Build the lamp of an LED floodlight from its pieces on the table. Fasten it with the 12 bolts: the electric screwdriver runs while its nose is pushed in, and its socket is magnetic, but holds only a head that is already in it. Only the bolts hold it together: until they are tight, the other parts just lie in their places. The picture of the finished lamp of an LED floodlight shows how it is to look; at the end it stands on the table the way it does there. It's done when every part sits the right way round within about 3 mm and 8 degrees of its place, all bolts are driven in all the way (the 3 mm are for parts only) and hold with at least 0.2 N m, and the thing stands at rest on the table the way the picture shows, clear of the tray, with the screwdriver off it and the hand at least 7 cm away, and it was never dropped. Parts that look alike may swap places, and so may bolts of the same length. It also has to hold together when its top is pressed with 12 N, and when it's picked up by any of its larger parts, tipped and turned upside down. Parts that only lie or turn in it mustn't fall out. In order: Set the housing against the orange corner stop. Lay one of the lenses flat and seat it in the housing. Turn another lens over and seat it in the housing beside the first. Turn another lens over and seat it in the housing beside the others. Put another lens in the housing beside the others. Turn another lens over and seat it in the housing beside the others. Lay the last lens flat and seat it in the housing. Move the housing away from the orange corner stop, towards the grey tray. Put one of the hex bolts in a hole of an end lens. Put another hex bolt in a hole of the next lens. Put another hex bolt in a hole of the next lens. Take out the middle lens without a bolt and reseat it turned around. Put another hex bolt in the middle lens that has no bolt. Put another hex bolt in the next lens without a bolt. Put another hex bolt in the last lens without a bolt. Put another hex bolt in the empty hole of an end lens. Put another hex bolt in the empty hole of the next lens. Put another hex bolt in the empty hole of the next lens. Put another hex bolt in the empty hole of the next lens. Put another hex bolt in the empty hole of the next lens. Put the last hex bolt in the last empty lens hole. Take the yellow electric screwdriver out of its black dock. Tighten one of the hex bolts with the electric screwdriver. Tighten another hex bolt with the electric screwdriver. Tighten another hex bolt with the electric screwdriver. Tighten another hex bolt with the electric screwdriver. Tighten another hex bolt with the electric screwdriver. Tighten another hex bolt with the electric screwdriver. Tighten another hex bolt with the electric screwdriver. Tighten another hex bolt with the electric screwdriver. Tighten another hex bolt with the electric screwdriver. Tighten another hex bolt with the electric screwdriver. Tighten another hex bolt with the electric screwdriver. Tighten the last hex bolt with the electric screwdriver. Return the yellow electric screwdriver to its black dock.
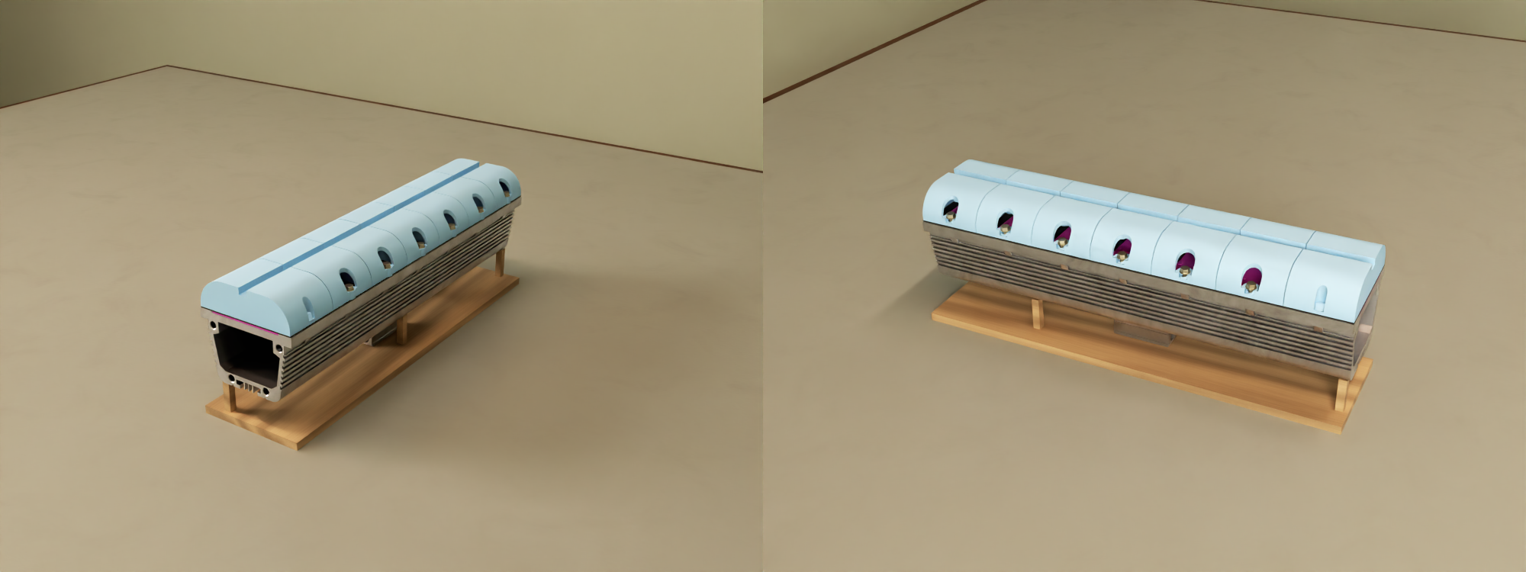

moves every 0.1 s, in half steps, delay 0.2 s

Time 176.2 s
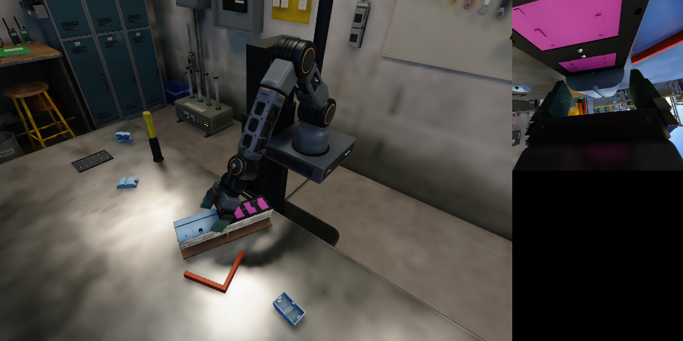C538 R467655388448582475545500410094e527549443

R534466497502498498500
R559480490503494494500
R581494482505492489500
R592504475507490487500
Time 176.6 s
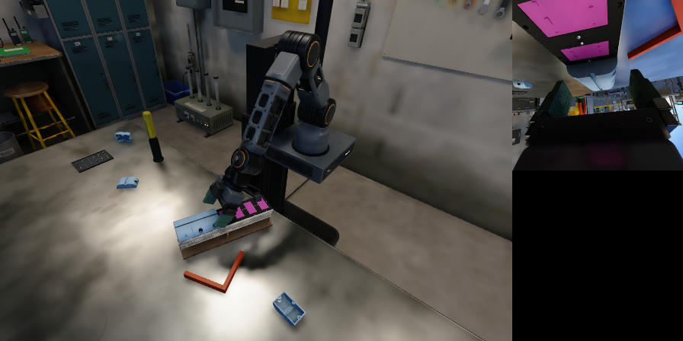C538 R472648387449582475545500411094e533544446

R593510469507490487500
R589514463507490487500
R584518456509488487500
R577520444509488487500
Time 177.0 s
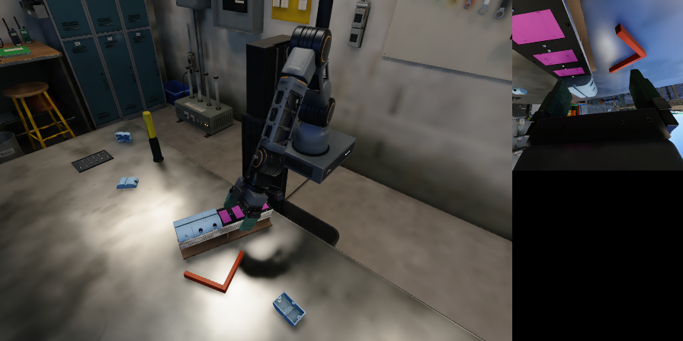C538 R492649381459588475552500414094e540543444

R568520433509488487500
R559522426509490487500
R551522423507490487500
R547522421505490489500
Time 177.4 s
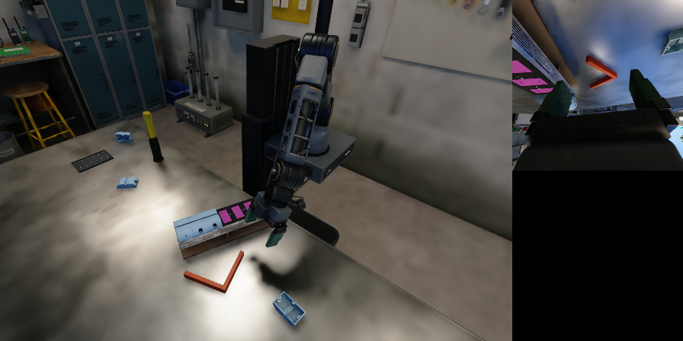C538 R508654368469593479559501419094e543549434

R544520419505492491500
R542520418507492491500
R540520418507492491500
R537522424505492493500
